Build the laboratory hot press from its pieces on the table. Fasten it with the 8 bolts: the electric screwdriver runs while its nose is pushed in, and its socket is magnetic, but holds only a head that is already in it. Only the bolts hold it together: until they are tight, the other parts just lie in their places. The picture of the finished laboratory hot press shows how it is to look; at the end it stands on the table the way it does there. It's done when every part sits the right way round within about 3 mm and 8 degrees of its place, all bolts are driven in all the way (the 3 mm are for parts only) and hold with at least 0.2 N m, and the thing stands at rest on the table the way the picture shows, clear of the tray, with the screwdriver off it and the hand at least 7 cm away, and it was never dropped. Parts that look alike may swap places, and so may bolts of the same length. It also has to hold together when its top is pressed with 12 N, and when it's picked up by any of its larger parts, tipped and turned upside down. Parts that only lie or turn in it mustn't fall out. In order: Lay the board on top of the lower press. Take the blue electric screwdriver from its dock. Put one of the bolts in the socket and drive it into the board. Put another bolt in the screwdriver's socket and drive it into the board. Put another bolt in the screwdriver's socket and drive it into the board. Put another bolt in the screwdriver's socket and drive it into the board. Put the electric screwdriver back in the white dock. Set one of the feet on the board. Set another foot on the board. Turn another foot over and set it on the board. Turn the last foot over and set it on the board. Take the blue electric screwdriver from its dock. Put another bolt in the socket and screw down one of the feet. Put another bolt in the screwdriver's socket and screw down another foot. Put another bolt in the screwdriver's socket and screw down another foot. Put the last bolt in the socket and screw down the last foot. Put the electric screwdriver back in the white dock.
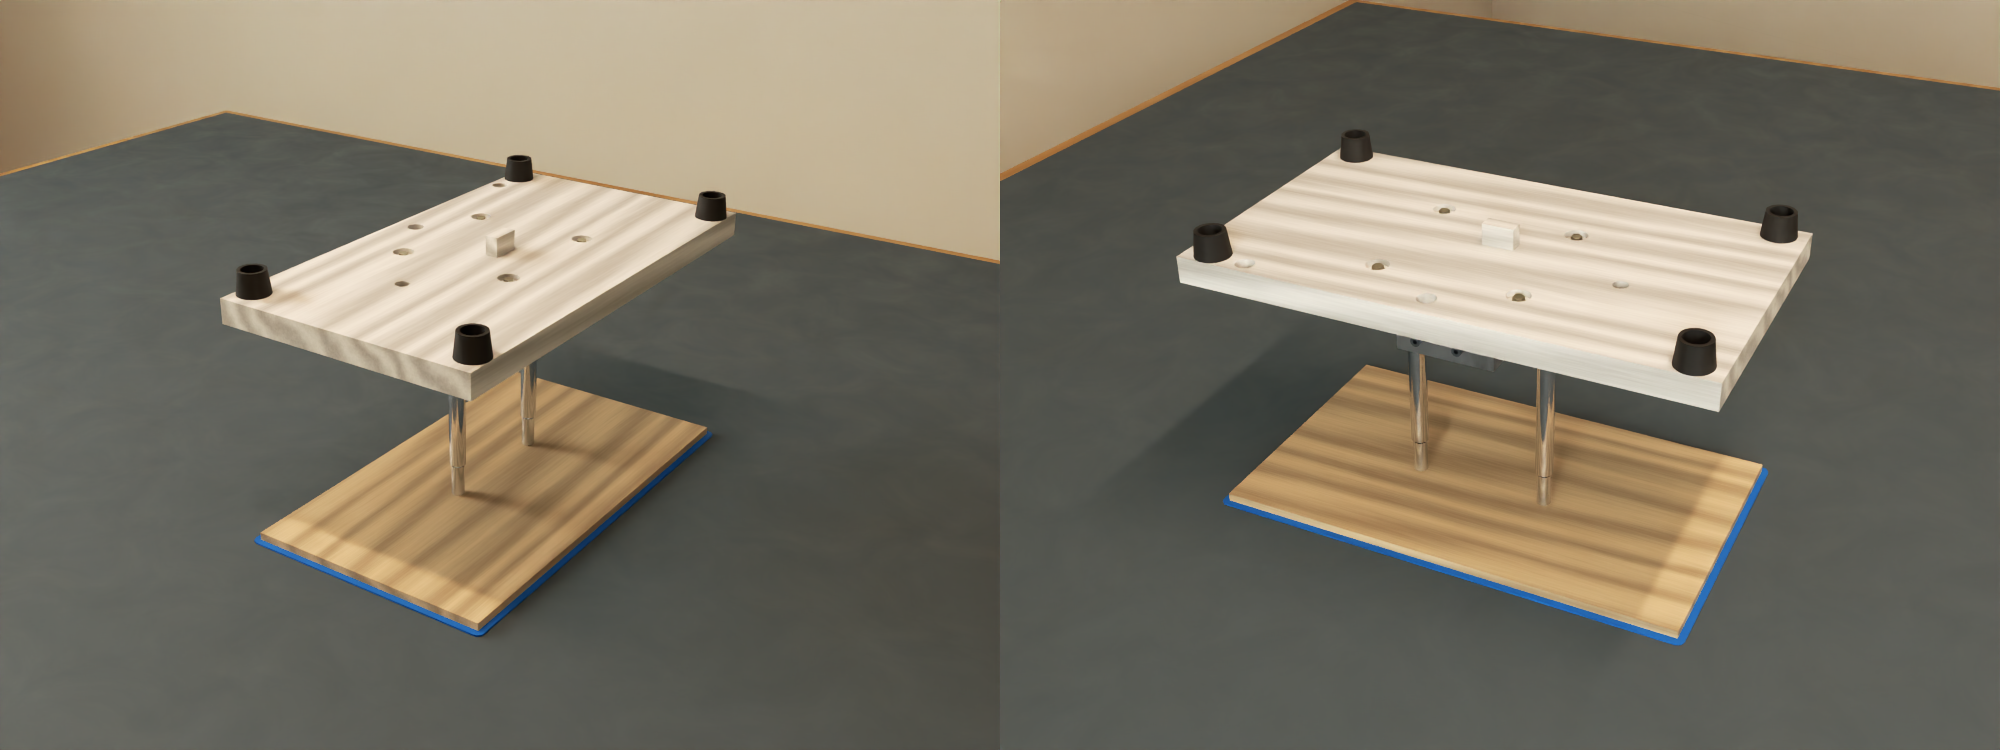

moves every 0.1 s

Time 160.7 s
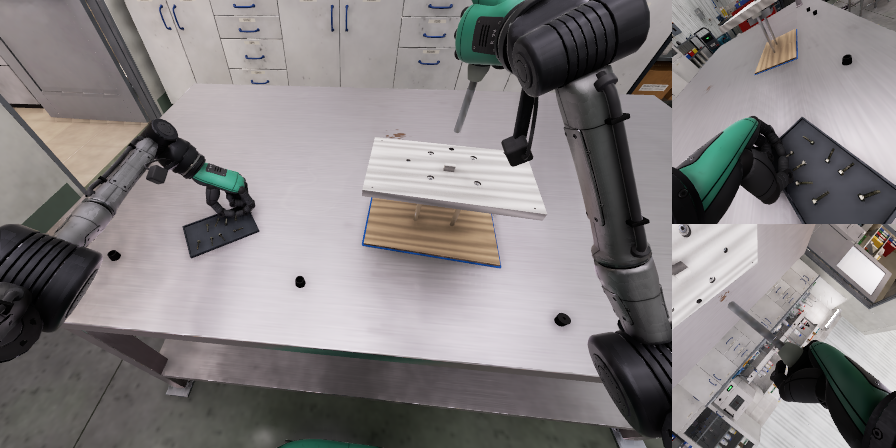C550 R557535362567510574426517565000t535563603i520537568m505537568r491532564l479531562e578582266 L439625362502598482402499482000t518460604i519446606m507456566r490460559l479460553e415568288 E506539

Rr499510488 L500501500t500498500r499498500
L500501500t500498500i500502500r499498499
Lt500497500m500500499l500499499
Lt500497499i500503499r500499498
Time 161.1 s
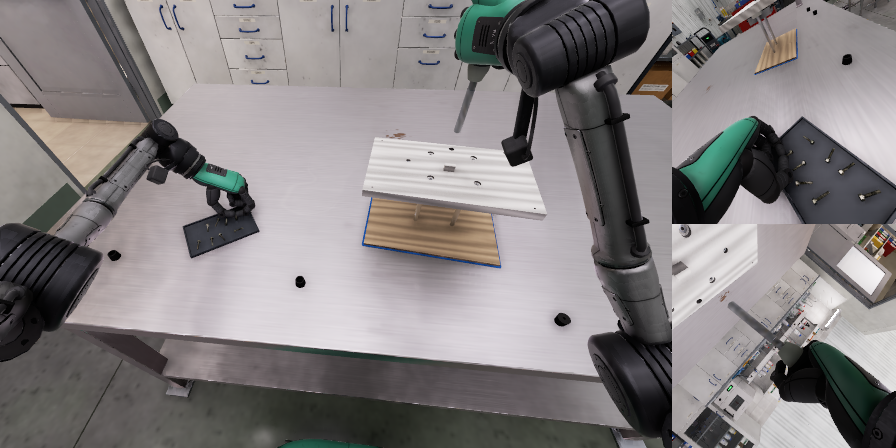C550 R557535362567510574426517565000t535563603i520537568m505537568r491532564l479531562e578582266 L439625362502598482402499482000t518460605i519446606m507455565r490458558l478459553e416568288 E506539

Lm500500498l500499499
Rr498510488
Rl499508488 Ll500500499
Lr500499499
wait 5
Rr499510488
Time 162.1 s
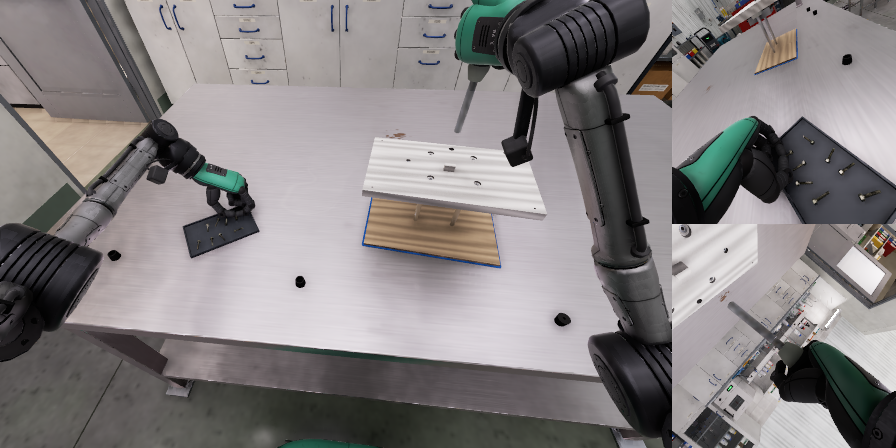C550 R557535362567510574426517565000t535563603i520537568m505537568r491532564l478531562e578582266 L439625362502598482402499482000t518460605i519446606m507455563r490457556l478459551e416568288 E506539

Lm500499500e515511500
hold
Lt500497499
hold
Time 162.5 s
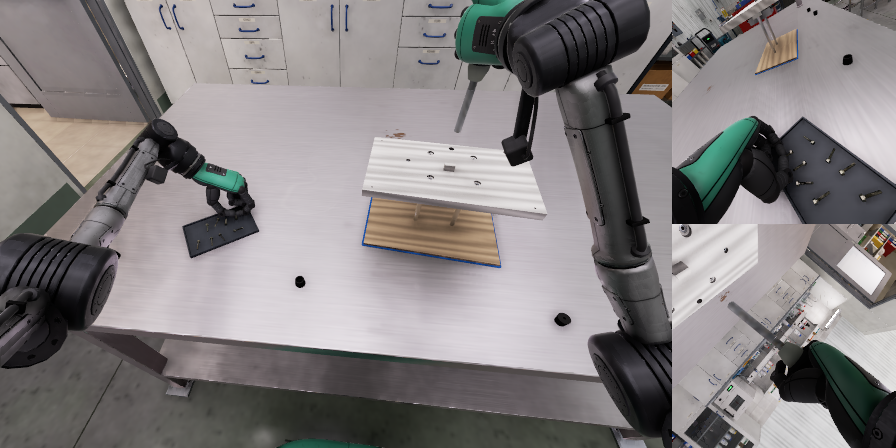C550 R557535362567510574426517565000t535563603i520537568m505537568r491532564l478531562e578582266 L439625362502598482402499482000t518460605i519446606m507455563r490457556l478459551e419571288 E506539

L499500499
Rl500509487 L500498499
L500496499
L500494500i501504498
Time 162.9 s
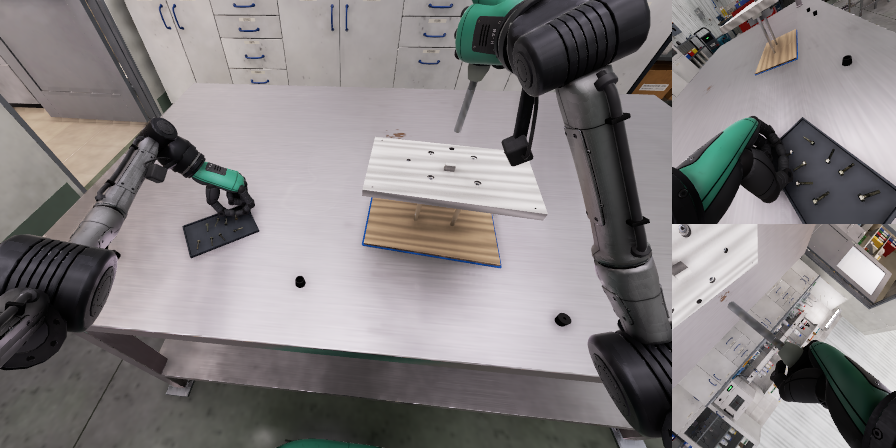C550 R557535362567510574426517565000t535563603i520537568m505537568r491532564l479531562e578582266 L439624362502598482402498482000t518459605i519446606m507455563r490457556l478459551e419571288 E506539

hold
hold
L500499499t500496498
hold
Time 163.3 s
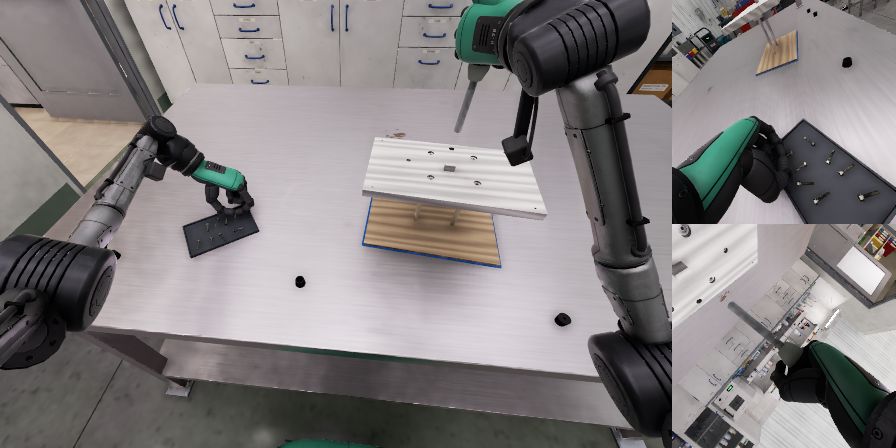C550 R557535362566510574426517565000t535563603i520537568m505537568r491532564l479531562e578582266 L439623362502598482402498482000t518459605i519446607m507455563r490457556l478459551e419571288 E506539

hold
Rl499508488
hold
hold
Rr500510488
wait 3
Rr499510488
hold
R499499499
R490499497501496501500l500509487 L501495500497498500500
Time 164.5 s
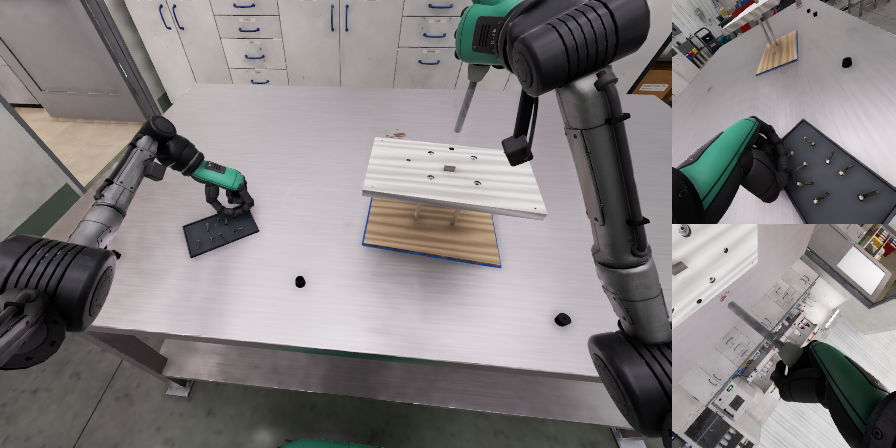C550 R557535362567510574426517565000t535563603i520537568m505537568r491532564l479531562e578582266 L439623362502598482402498482000t518459605i519446607m507455563r490457556l478459551e419571288 E506539

R478499494502491503500 L504490499492495499500
R466499491502488504500 L510487496489493497500
R459499489503486504500r498510488 L517486493486491495500
R455500488503485504500 L523486491485491493500
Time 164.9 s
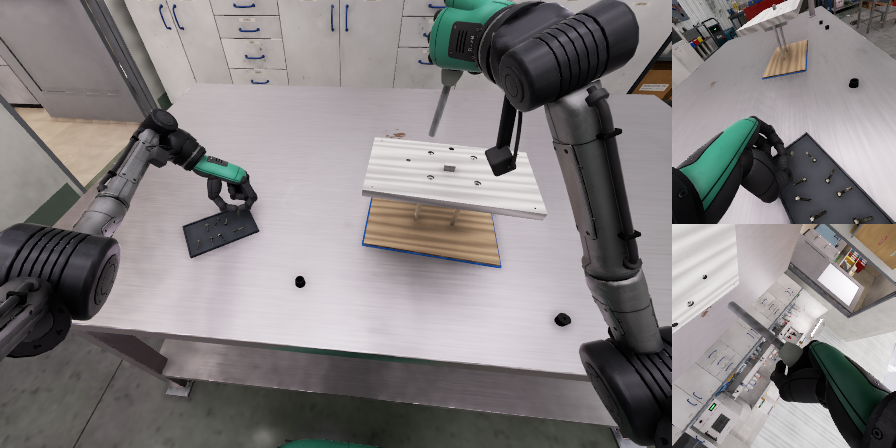C550 R546535360556510582417512555000t535563603i520537568m505537568r491532564l479531562e576585265 L442619361506595470403499475000t518459605i519446607m507455563r490457556l478459551e421568290 E506539

R455500488503485504500 L526486489485491492500t501497499
R461500490502487504500 L525487488486491492500
R470500493501489503500l499508488 L523489489486491491500
R475500495501491503500 L522490490485492491500
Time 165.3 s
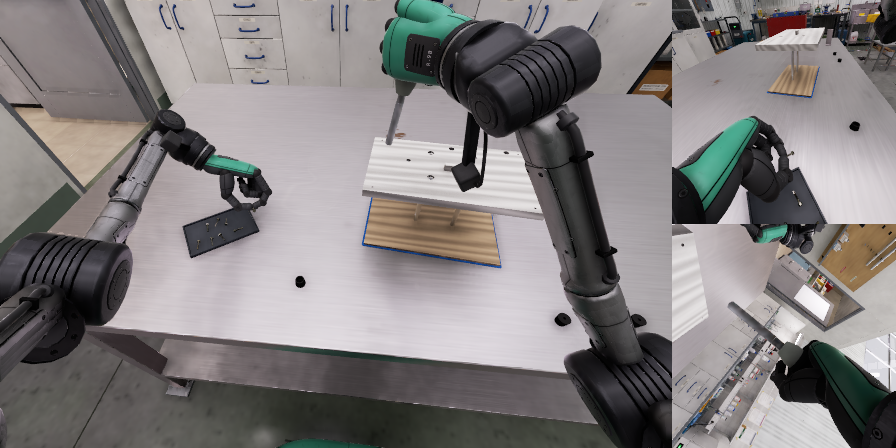C550 R526535356536509593407505536000t535563603i520537568m505536568r491532564l479531562e573587264 L454613355524584451408503460000t518459605i519446607m507455563r490457556l478459551e424572289 E506539

R476502495502491503500e493505497 L522490490485492491500
R477505494501491503500 L522490490484493491500
R477507494501491503500r499510488 L522491490484494491500
R479509495501491503500 L522490490484494492500
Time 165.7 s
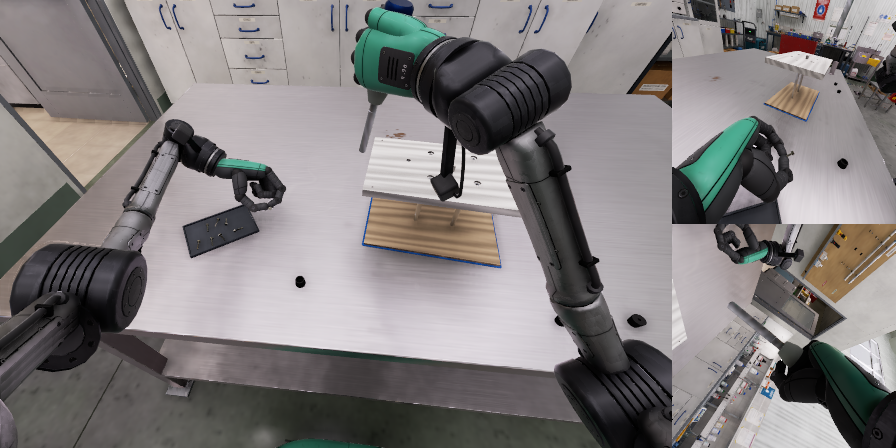C550 R516537354524508597403500524000t535563603i520537568m505536568r491532564l478531562e571589262 L464608350540566437414504450000t518459605i519446607m507455563r490457556l478459551e427575288 E506539

R480511496501491503500 L522490489483495493500
R482514497501491503500 L523491489482495493500
R484517497501491503500l500509488 L523490490483495493500
R487518497501492503500 L523490490483496494500
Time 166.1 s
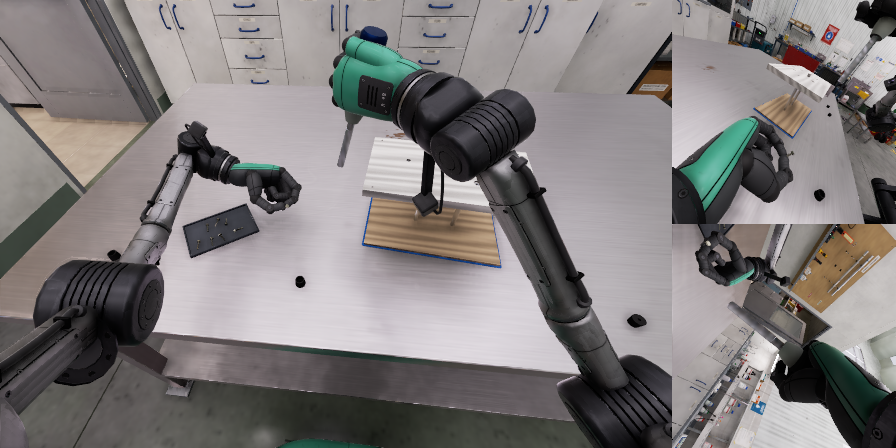C550 R507543353511506599401496511000t535563603i520537568m505536568r491532564l478531562e572592258 L474603346551544426418499443000t518459605i519446607m507455563r490457556l478459551e431579286 E506539

R489516498501493502500m500506488 L523490489482496495500e507512492
R490515499501493502500 L523491489482495494500
R492513499500494502500 L522491489483495494500e501515486
R494512499500496501500i501507490 L520491490485495494500e498513487
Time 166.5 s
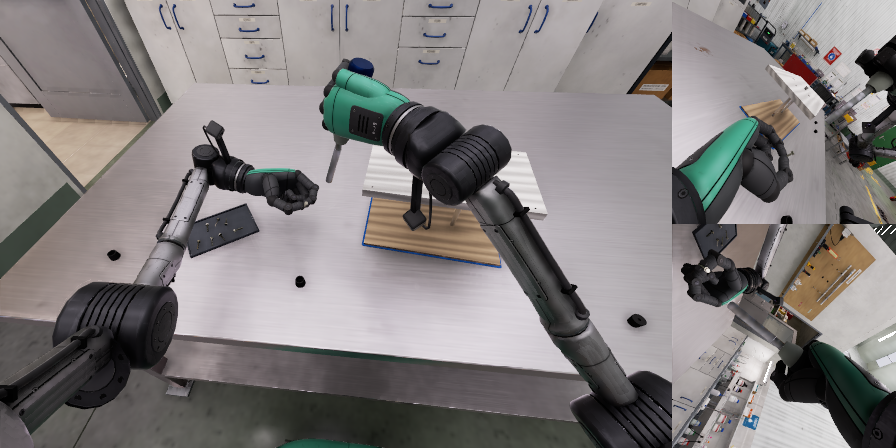C550 R502550352501505600400493501000t535564603i520538568m506536568r491532564l479531562e575593255 L484598341558520421421490439000t518459605i519446607m507455563r490457556l478459551e433585281 E506539

R495510499500497501500 L516493492488495494500e496511487
R496508499500497501500 L513494493491496495500i501504498
R497507500 L510496494493497496500e498508491
R498506500500498500500m500507489 L506498497
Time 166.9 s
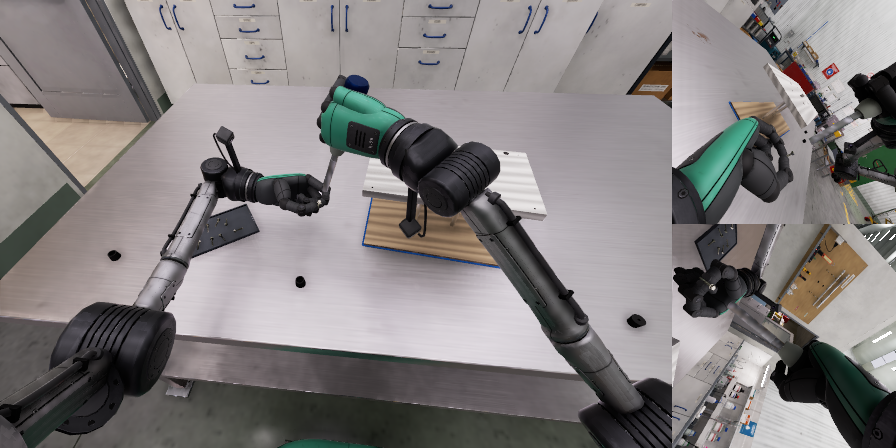C550 R501554352497504600400491497000t535564603i520538568m506536568r491532564l479531562e577593253 L490595338564504423424486436000t518459605i520446607m507455563r490457556l478459551e432589277 E506539

R498505500r500510488 Lt500496498i500505497
R499504500l499508488
R499504500m499507490
R499503499r499510488 Lt501496498
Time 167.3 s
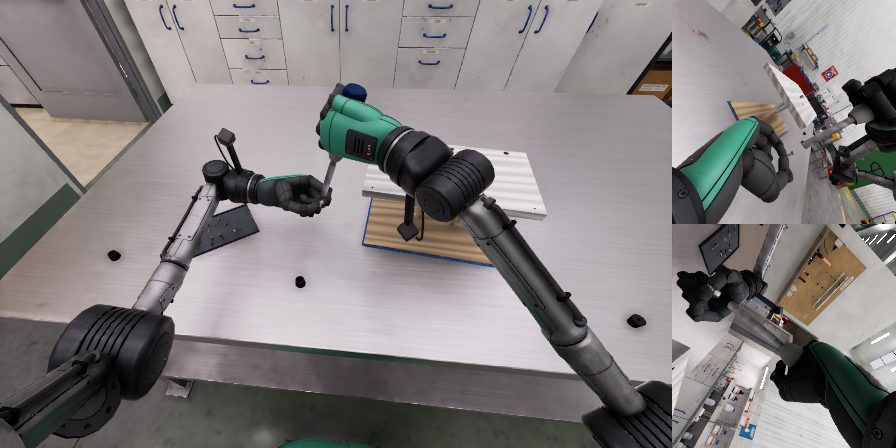C550 R500557352496504600400492496000t535564603i520538568m506536568r491533564l478531561e577593253 L491595338564503423424486436000t518459605i519447607m507455563r490457556l478459551e432590276 E506539

R499501499499500500500
hold
Rm500507490
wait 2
Ri500507490
Rl500509488
hold
Rr498510488
hold
Rm500507491
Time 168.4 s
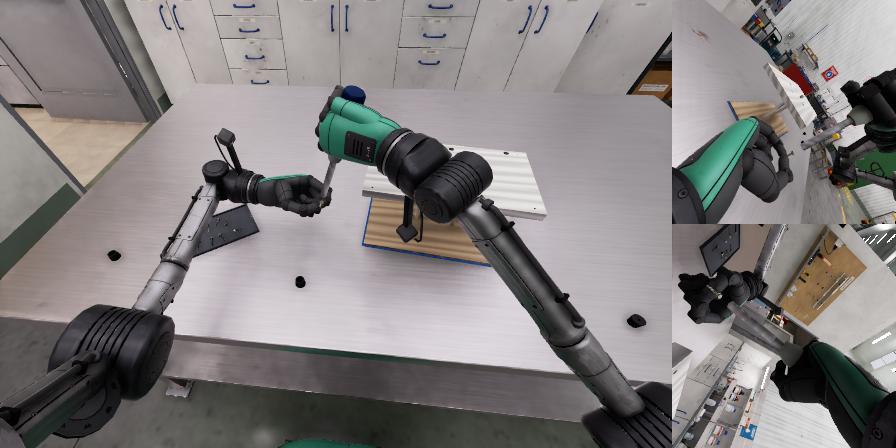C550 R500557352496504600400492496000t535564603i520538568m505536568r490532564l479531562e577594253 L491595338564503423424486436000t518459606i519447607m507455563r490457556l478459551e432590276 E506539

hold
Rr499510488
Rm500507490
hold
hold
hold
Rl499508488
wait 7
Rr500510488l500509488
Rm500507489
hold
Rr499510488
hold
hold
Ri501506490
R500502500
R500505500m499506489
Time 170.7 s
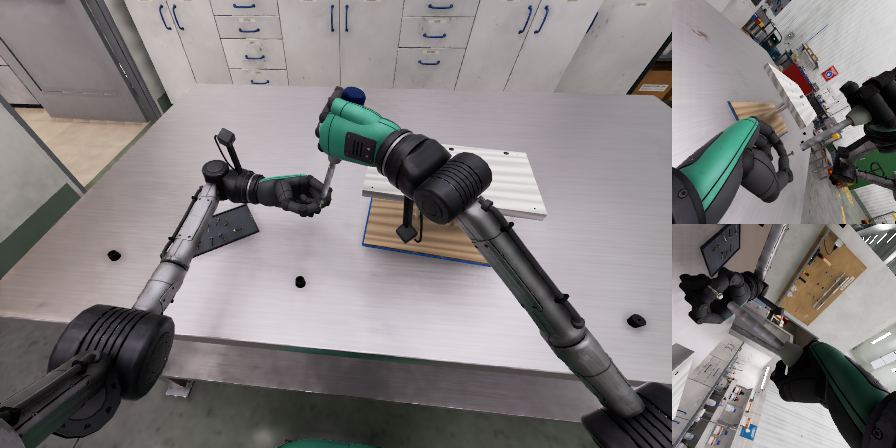C550 R500558353496504600400492496000t535564603i520538568m506537568r491533564l479531561e577594252 L491595338564503423424486436000t518459606i519447607m507455563r490457556l478459551e432590276 E506539

R500504500499502500500
R501501499499503500500
R501499499499505500500 L500499499
R502500499498507500500
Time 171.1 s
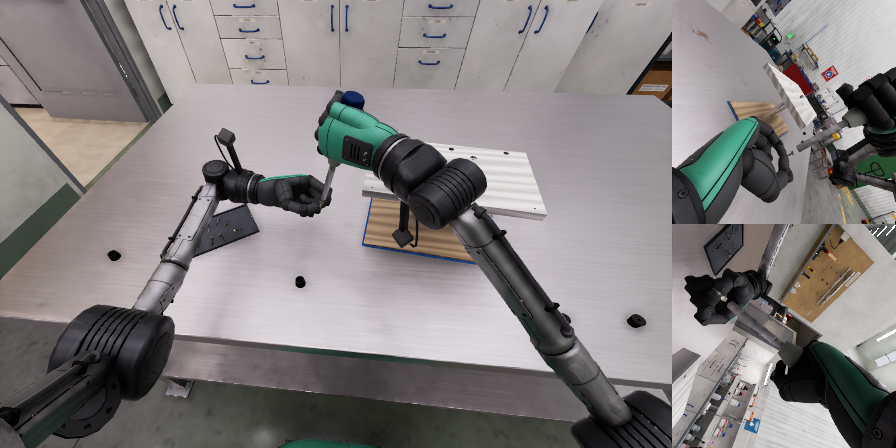C550 R500559352501505600400491502000t535564603i520538568m505537568r491533564l479531561e574596251 L491595338564503423424486436000t518459606i519447607m507455563r490457556l478459551e432590276 E506539

R504500499497510501500r498510488
R505500499496512501500m500506489e478509495
R505501499495514501500e480506497
R506501498495516501500e480504499
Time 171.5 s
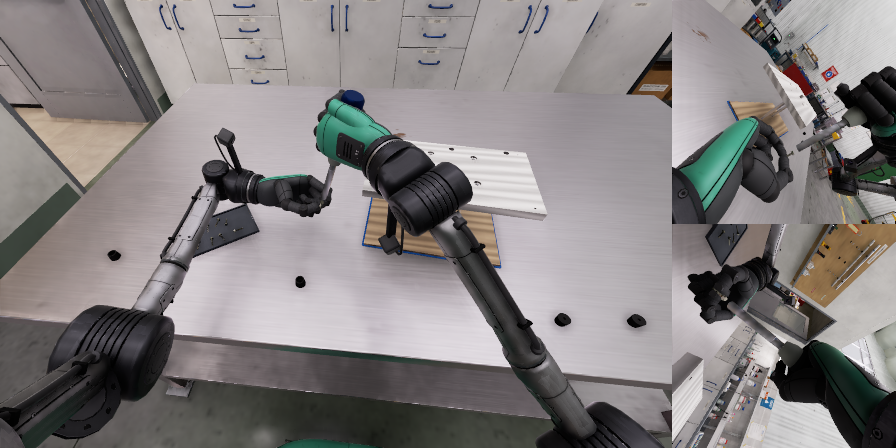C550 R503560352519511598402491520000t535564603i520538568m505536568r490532564l479531561e565599249 L491595338564503423424486436000t518459606i519447607m507455563r490457556l478459551e432590276 E506539

R506501497495517501500r499510488e480503500
R506501497495517500500m500507489e481502502
R506501497495518500500e483500505 L500499500
R506501497495518501500e485497508
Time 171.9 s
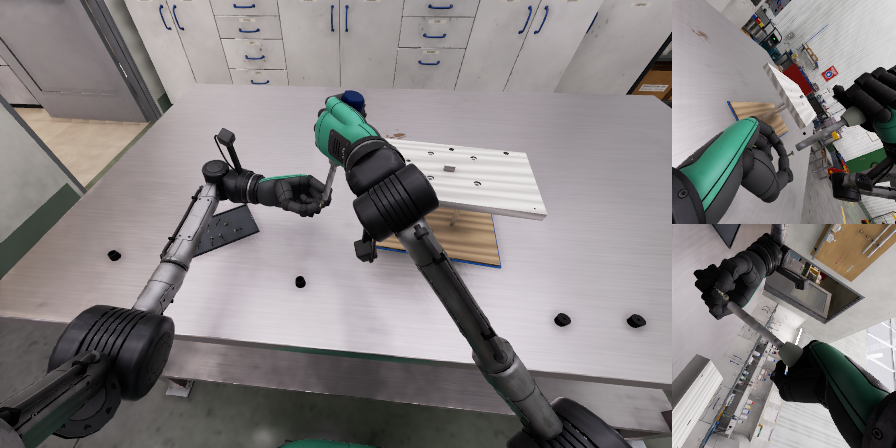C550 R507561351543517589411492544000t535564603i520538568m505536567r491532564l479531561e558600250 L491595338564503423424486436000t518459606i519447607m507455563r490457556l478459551e432590276 E506539

R505501496495517501500m500507490e487496510
R505500495495517501500l499508488e489494513
R505500495495518501500e489492515
R505500495495518501500e490490517
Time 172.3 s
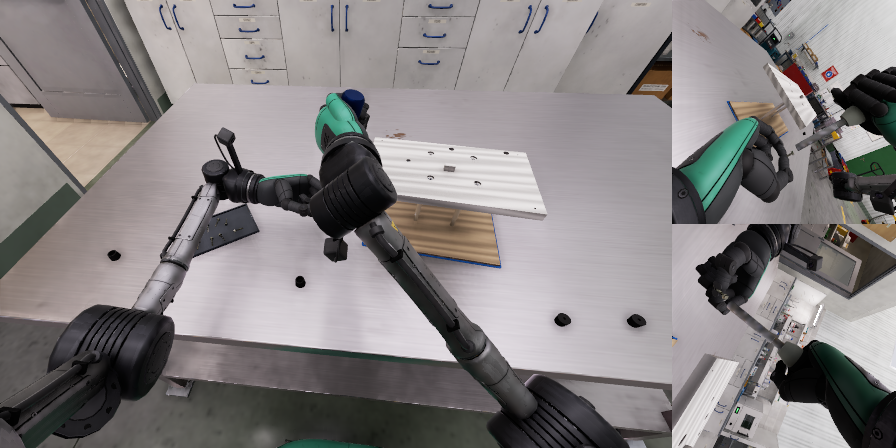C550 R510562349563523574425495566000t535564603i520538568m505536567r491532563l478531561e553597255 L491595338564503423424486436000t518459606i519447607m507455563r490457556l478459551e432590276 E506539

R504501494495517501500e490489517
R504501494495517501500i500507490e490487518
R503500494495517501500l500509489e490486518
R503500494495516501500e491485518
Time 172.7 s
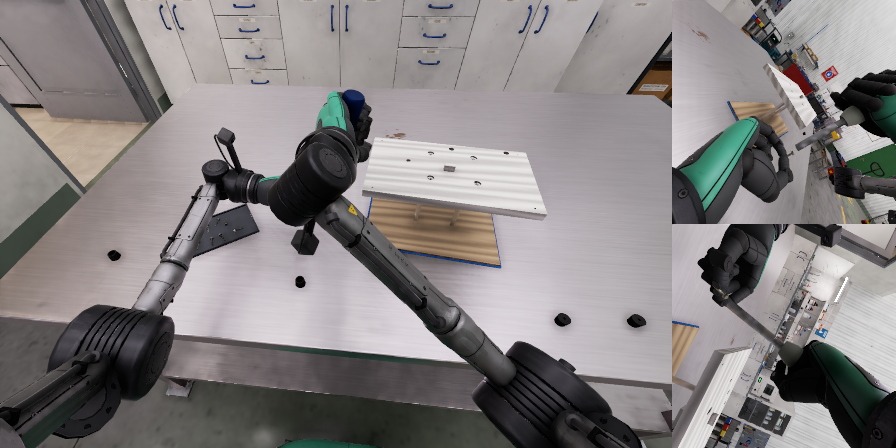C550 R512563346579528555443499582000t535564603i520538568m505536567r491532563l478531561e549592262 L491595338564503423424486436000t518459606i519447607m507455563r490457556l478459551e432590276 E506539

R502500494496515501500m500508491e493485517 Lt500496498
R502500495496513501500e494485516
R502499496497511501500e495488512
R501499497497508501500r500510489e496490509
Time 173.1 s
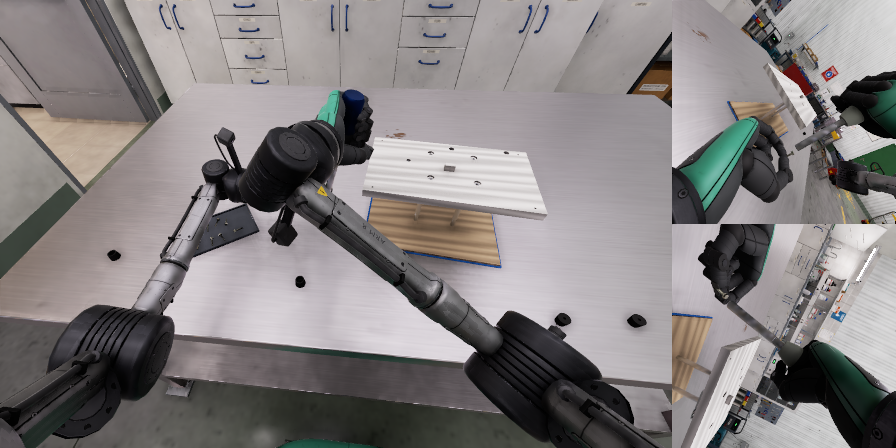C550 R514563343587531539459502591000t535564603i520538568m506536567r491532563l478531561e547586269 L491595338564503423424486436000t518459606i519447607m507455563r490457556l478459551e432590276 E506539

R501499498498506501500
R501499498499504501500e500494506
hold
Rm500508492
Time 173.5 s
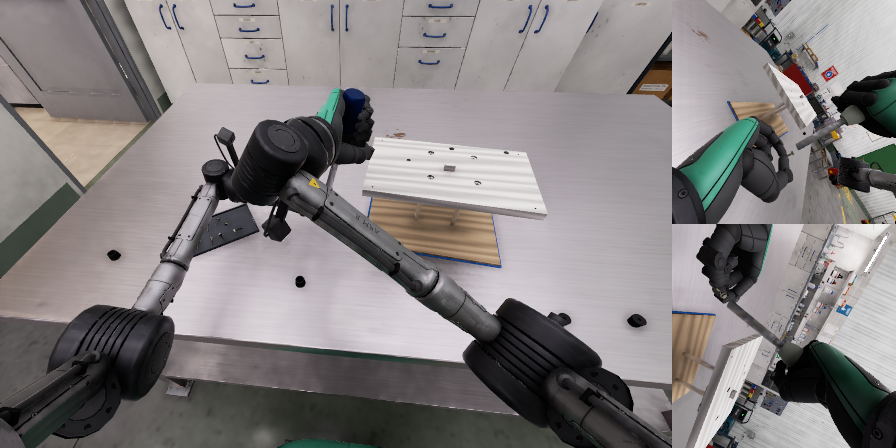C550 R514563342589532534463503593000t535564603i520538568m506536568r491532563l478531561e547583271 L491595338564503423424486436000t518459606i519447607m507455563r490457556l478459551e432590276 E506539

Ri500506489
Rr499510489
hold
hold
hold
hold
Rr498510489
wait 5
Rr499511490 Lt500497499
hold
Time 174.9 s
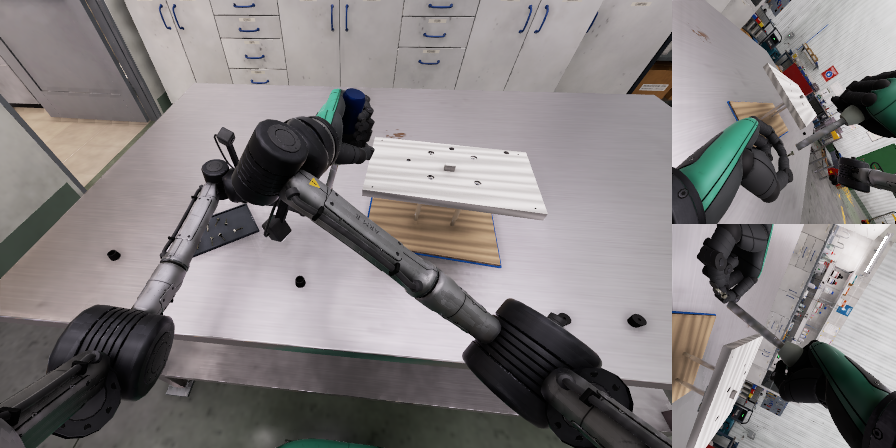C550 R514563342588532534463503593000t535564603i520538568m506536568r490533563l478531561e546583271 L491595338564503423424486436000t518459606i519447607m507455563r490457556l478459551e432590276 E506539

hold
Ri501506489
Rm499508492
hold
hold
Rr499510489
hold
hold
hold
hold
Rm500508492
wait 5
Rm500507491
R499500499
R498501499e503496503
R497502499i500506490
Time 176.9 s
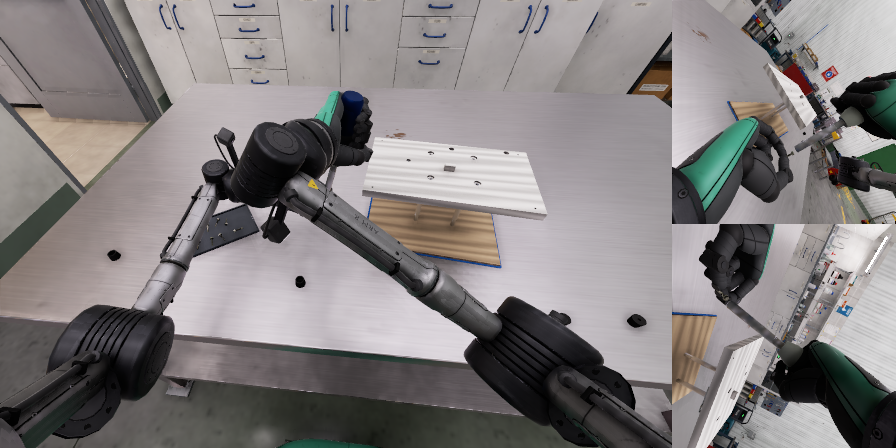C550 R514563342589532534463504593000t535564603i520538568m505536568r491533564l478531561e547583271 L491595338564503423424486436000t518459606i519447607m507455563r490457556l478459551e432590276 E506539

R498501499e504495505
R497501499500500501500r500510489
R497500499e504494505
hold
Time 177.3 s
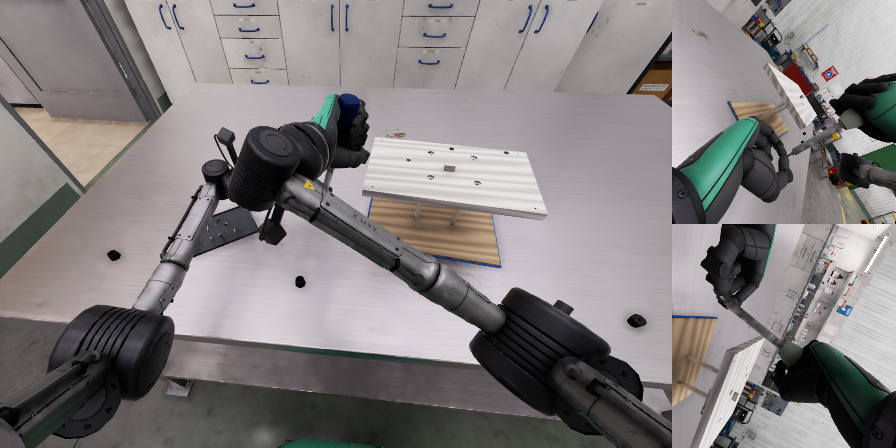C550 R512564342588532534463503593000t535564603i520538568m505536568r491533564l478531561e548581273 L491595338564503423424486436000t518459606i519447607m507455563r490457556l478459551e432590276 E506539

Re505494505
R500501500
R500501500m500508492e505494505
R499501500500499501500r499510489
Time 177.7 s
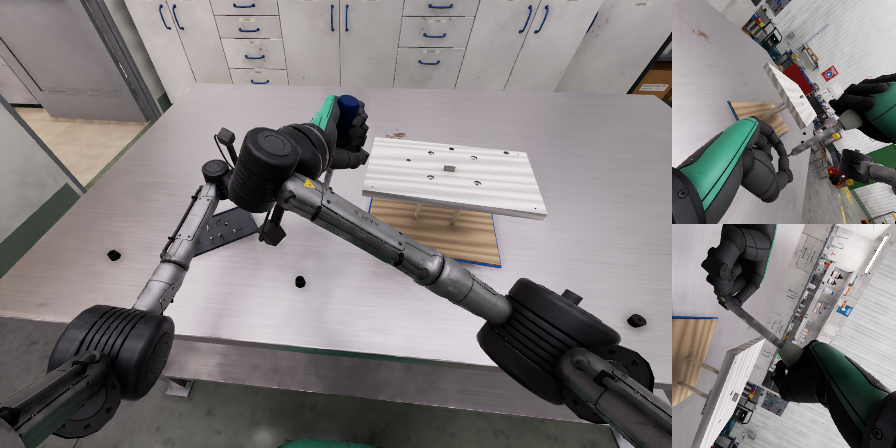C550 R512565342588532534463503593000t535564603i520538568m506536568r491533564l478531561e550579275 L491595338564503423424486436000t518459606i519447607m507455563r490457556l478459551e432590276 E506539

R499500500500498501500
R499500501501496500500
R500499502502494500500
R499499503502491500500
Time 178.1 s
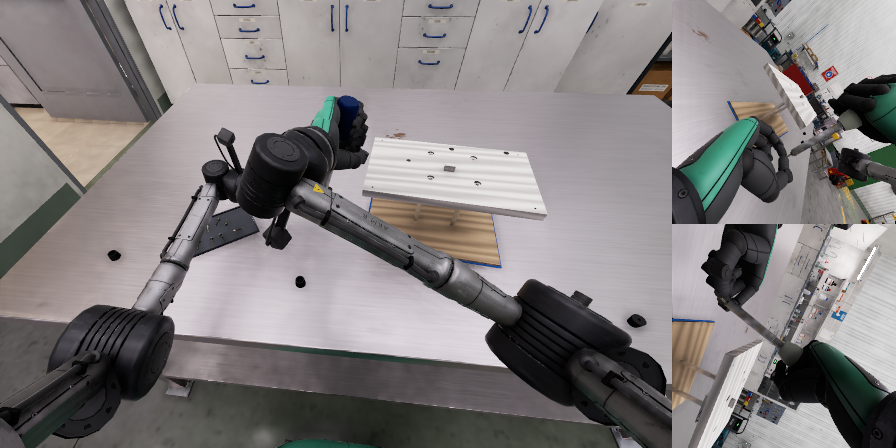C550 R512565343586531541456501590000t535564603i520538568m506536568r491533564l478531561e553579275 L491595338564503423424486436000t518459606i519447607m507455563r490457556l478459551e432590276 E506539

R498499503502489500500
R498499504503487499500r498510488
R498499505504485499500
R497498506504484500500
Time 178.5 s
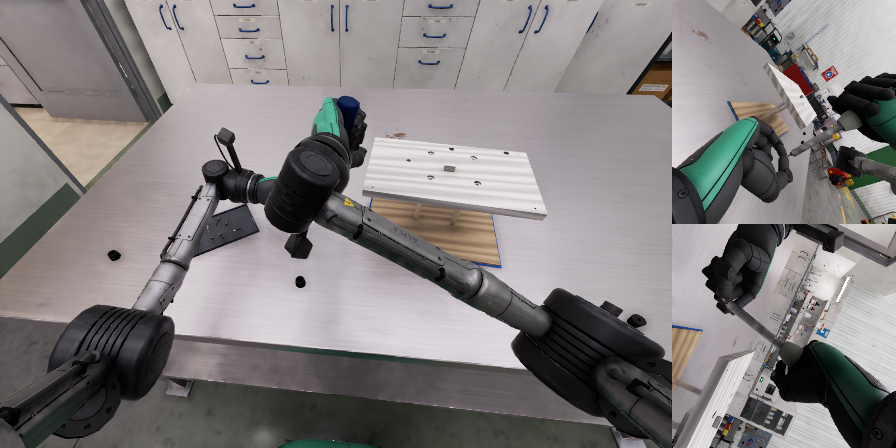C550 R510564346576528559439498579000t535564603i520538568m506536568r490532563l478531561e560581273 L491595338564503423424486436000t518459606i519447607m507455563r490457556l478459551e432590276 E506539

R497498505504483500500r499510489l501509488
R496498505505483500500e528499494
R496498505505483499500
R495498505504482499500
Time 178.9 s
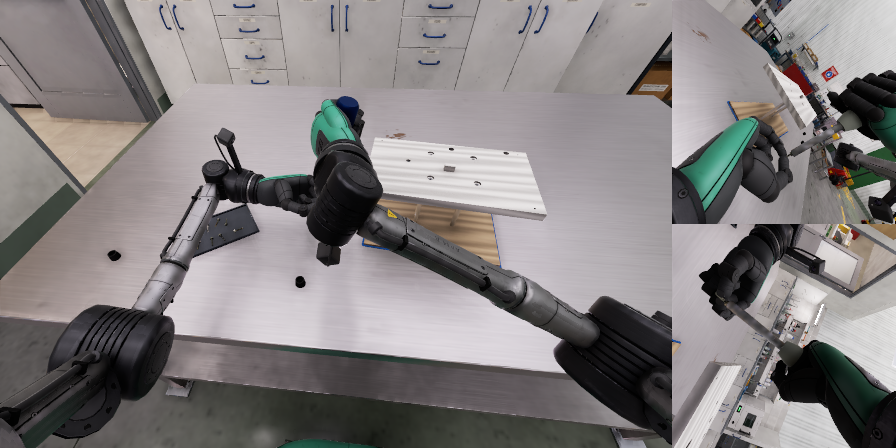C550 R508564349559522577421494562000t535564603i520538568m506536568r491532563l479531561e571581270 L491595338564503423424486436000t518459606i519447607m507455563r490457556l478459551e432590276 E506539

R495499504504482500500
R495498504504483500500
R495498503504483499500i500506489l500508489
R495497503505482499500 Lt501496498
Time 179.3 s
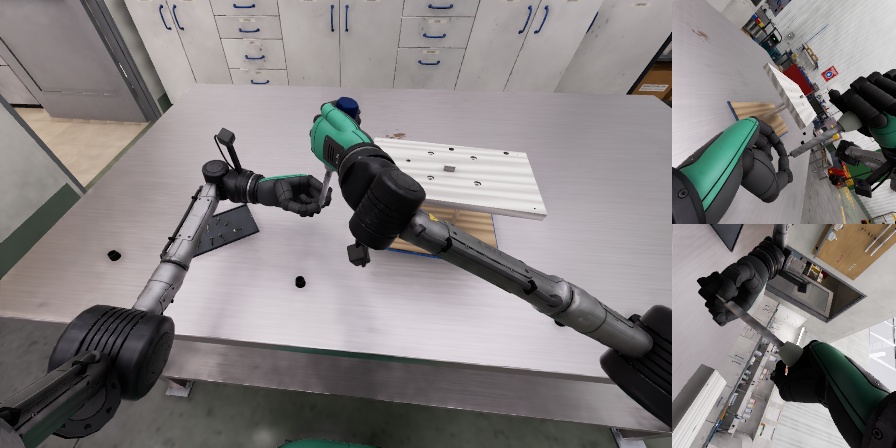C550 R505563351538517591408492539000t535564603i520538568m506536568r491532563l479531561e581580267 L491595338564503423424486436000t518460606i519447607m507455563r490457556l478459551e432590276 E506539

R494498503505482500500
R494498503504483500500
R494498502504484499500l500508489
R495498502504485499500
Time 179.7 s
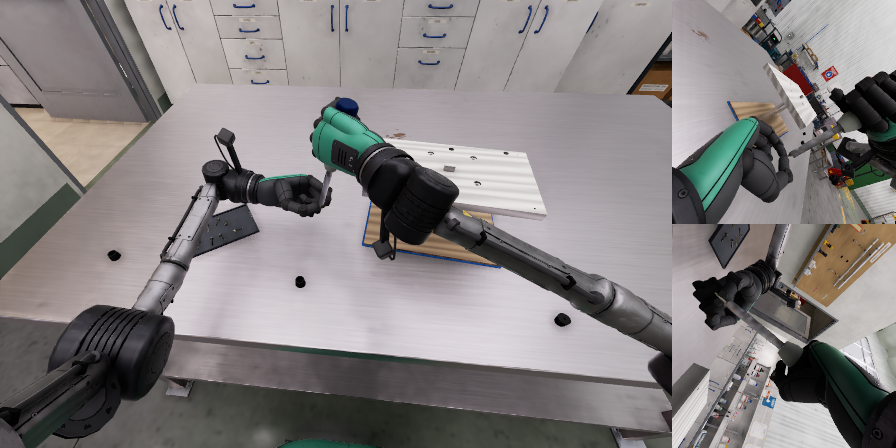C550 R501562352515510598402491516000t535564603i520538568m506536568r491532563l478531561e590576264 L491595338564503423424486436000t518460606i519447607m507455563r490457556l478459551e432590276 E506539

R495498501503486500500
R496498501502488500500r499511490
R497498501502491499500i501506490
R497498500501493499500
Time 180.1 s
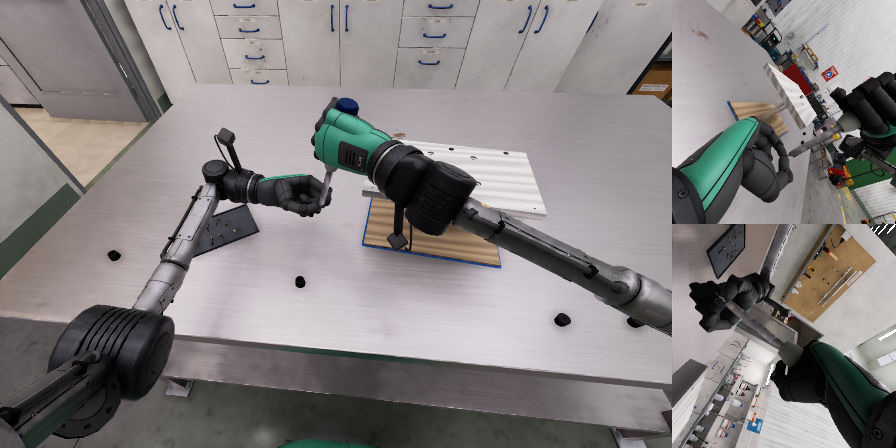C550 R499561353499506600400492500000t535564603i520538568m506536568r491532563l478531561e595572263 L491595338564503423424486436000t518460606i519447607m507455563r490457556l478459551e432590276 E506539

R498499500501495500500l499508489
hold
R500499499500499500500l498511488
R500499499
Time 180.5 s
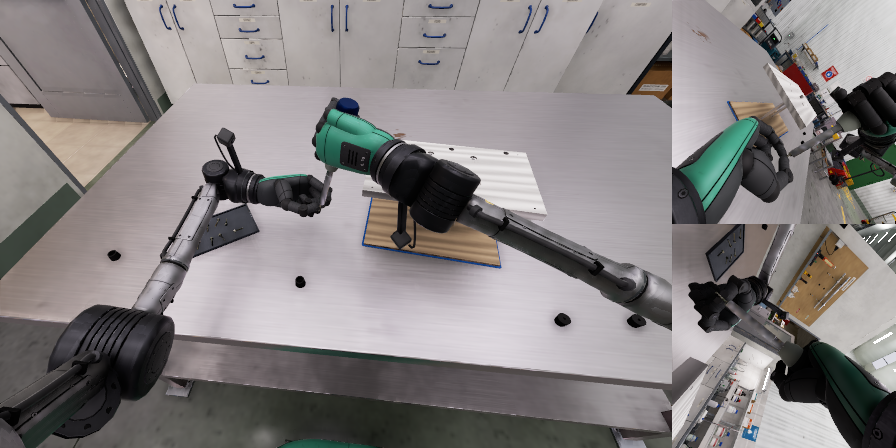C550 R498561353496505600400492496000t535564603i520538567m506536568r491533563l478531561e596571263 L491595338564503423424486436000t518460606i519447607m507455563r490457556l478459551e432590276 E506539

Rl499511488
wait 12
Rr499511491
hold
hold
hold
hold
Rl499511488
Ri500507490
hold
Rr499510490
hold
Rl499510488
Rl500510488
Rl499510488
hold
Rl500510488
Rl499510488
Rm499508492
hold
Ri501506490l500509488
hold
R500498500
R500497500
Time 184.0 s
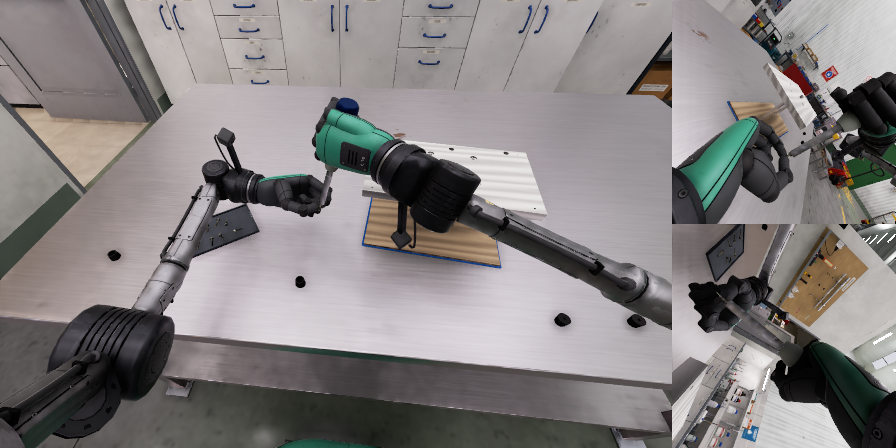C550 R498561353496505600400492496000t535564603i520538568m505536568r491533563l478531561e596571263 L491595338564503423424486436000t518460606i519447607m507455563r490457556l478459551e432590276 E506539

hold
R500499500 Lt500496498
R500500500
R499501500m500508492
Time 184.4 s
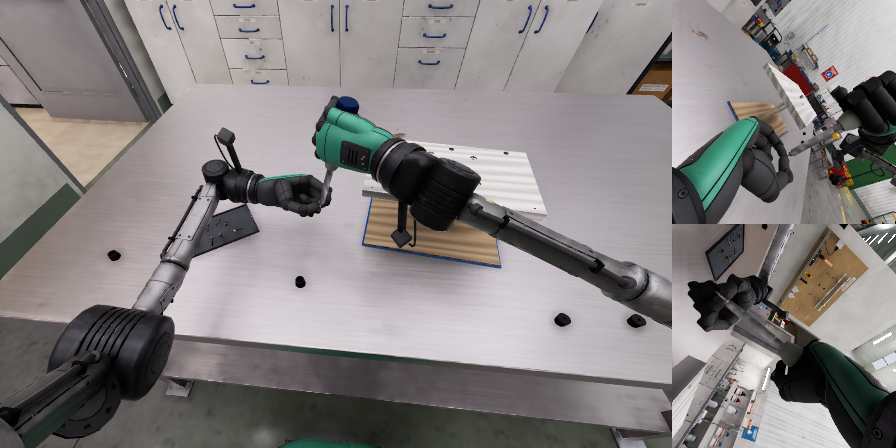C550 R498561353496505600400492496000t535564603i520538568m505536568r491533563l478531561e596571263 L491595338564503423424486436000t518460606i519447607m507455563r490457556l478459551e432590276 E506539

R500501500499501500500
R501500500498502500500
R501500499498504500500
R502500499498506500500
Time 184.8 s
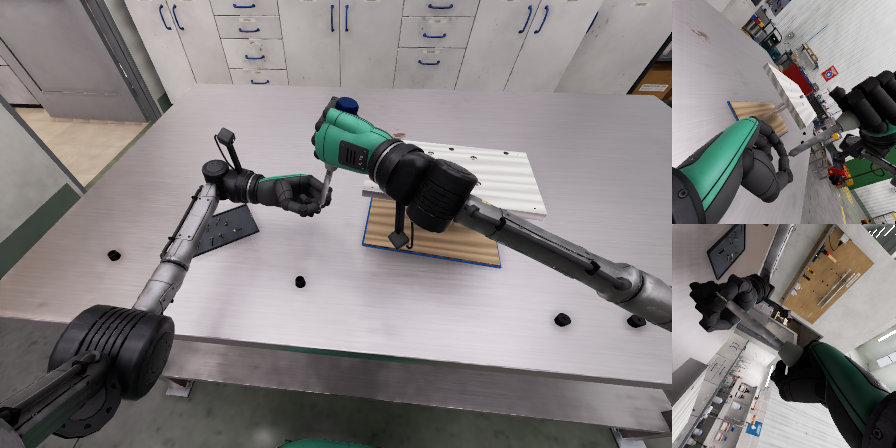C550 R499562353500507600400492500000t535564603i520538568m505536568r491533563l478531561e595572263 L491595338564503423424486436000t518460606i519447607m507455563r490457556l478459551e432590276 E506539

R503501499498509500500
R505501499497511500500
R505501498496513501500
R506501498496515501500
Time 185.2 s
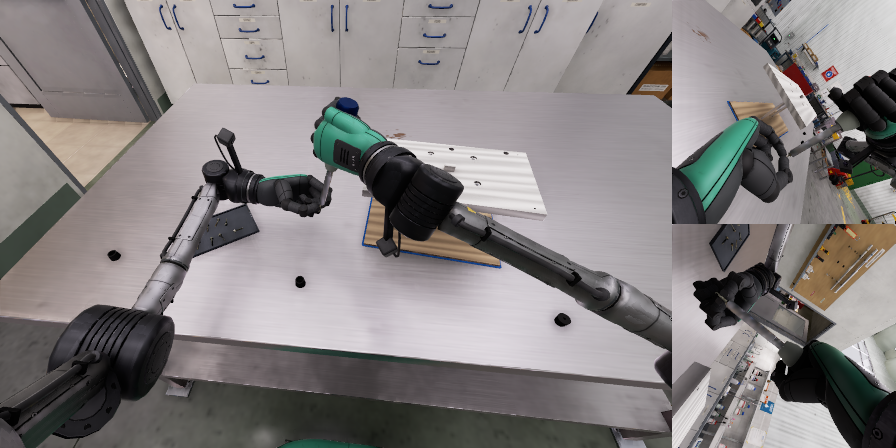C550 R501562353514511598401491515000t535564603i520538568m505536568r491533563l478531561e591575264 L491595338564503423424486436000t517460606i519447607m507455563r490457556l478459551e432590276 E506539

R506501497496517501500m500508492
R506501497496517500500r498510489l499509488
R505501496495517500500i500506490
R506502496495518501500e477506508
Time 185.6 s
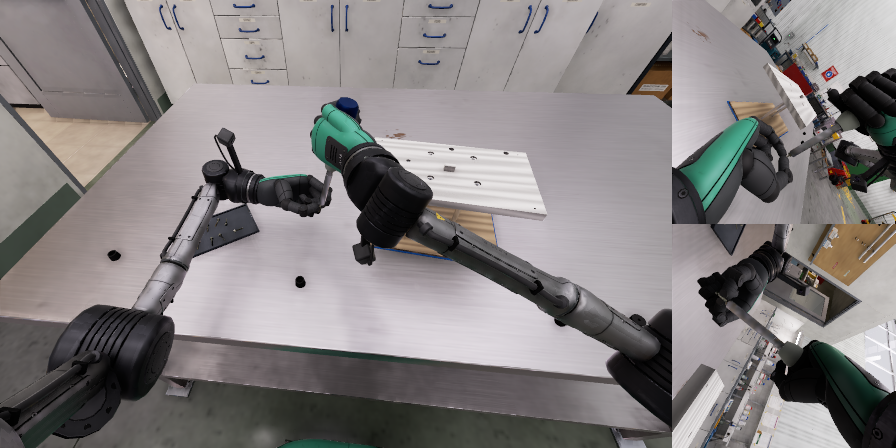C550 R505563351539518590409492541000t535564603i520538568m505536568r490532563l478531561e583580266 L491595338564503423424486436000t517460606i519447607m507455563r490457556l478459551e432590276 E506539

R506502495495518501500
R505501495496518501500
R504501494496518500500
R504501494495518500500r499511490
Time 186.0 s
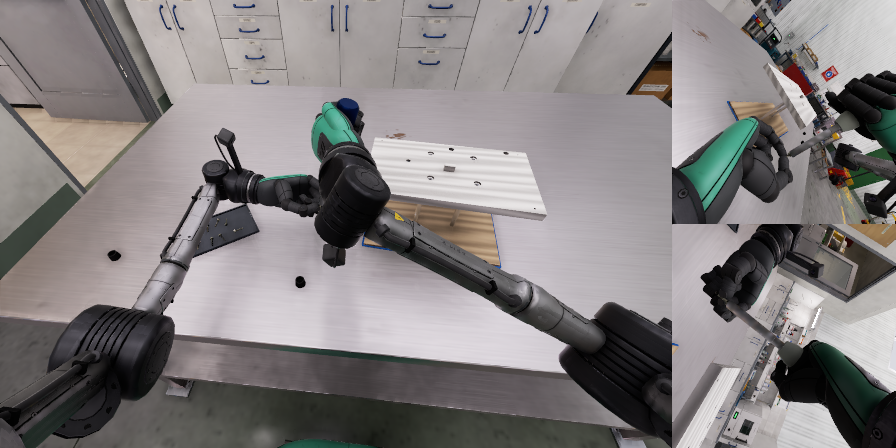C550 R508565349561523576423495564000t535564603i520538568m505536567r490532563l478531560e572582269 L491595338564503423424486436000t517460606i519447607m507455563r490457556l478459551e432590276 E506539

R504501494495517501500
R504501494495517501500
R503501494496517501500 Lt501496498
R503500494496517500500
